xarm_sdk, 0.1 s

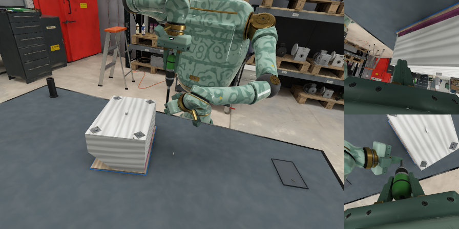R 456 28 360, 0 -2 -100, 13 -99 2, 34. L 458 33 176, -27 -72 -64, 94 -35 0, 0. Base. Camera 1068 385 574, -76 -41 -51, -52 85 10
right.set_servo_cartesian([455.7, 28.3, 360.4, 178.9, 0.4, 7.3])
right.set_gripper_position(263)
left.set_servo_cartesian([457.8, 33.0, 176.2, -179.8, 50.4, 69.8])
left.set_gripper_position(0)
base.move(0.0, 0.0, 0.0)

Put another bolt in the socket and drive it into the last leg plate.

right.set_servo_cartesian([456.4, 28.2, 361.0, 179.0, 0.4, 3.8])
right.set_gripper_position(192)
left.set_servo_cartesian([457.6, 33.0, 177.1, -180.0, 50.5, 69.8])
left.set_gripper_position(3)
